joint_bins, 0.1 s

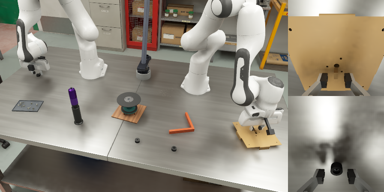R joints -45 20 -17 155 47 8 -107, 171 -711 784, 0 0 -100, 0 100 0, 44. L joints -26 23 -15 142 20 17 -38, 392 682 803, -1 -1 -100, 34 -94 0, 32. Camera 1357 329 1653, -77 -19 -61, -24 97 1

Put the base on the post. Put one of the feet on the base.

125 130 131 127 131 127 126 140 127 129 129 128 129 127 127 102
